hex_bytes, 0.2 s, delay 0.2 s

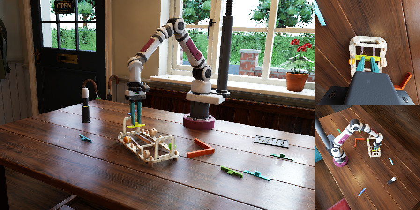R -82 370 1160, 4 100 -8, 86 1 51, 17. Camera 471, 1 24 97, 100 -3 0

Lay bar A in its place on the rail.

7FF80F88B7F580B7F3E9F
